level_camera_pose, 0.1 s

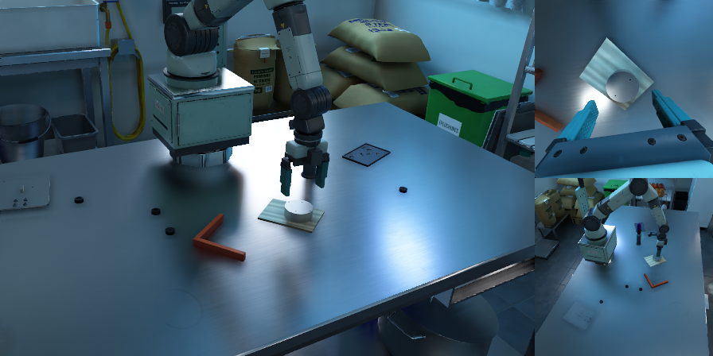R 126 653 1219, 0 100 0, 86 0 50, 94. Camera 749, 3 46 89, 100 -6 0
R532663555500600500586500550094

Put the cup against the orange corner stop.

R532664554500600500587500550094
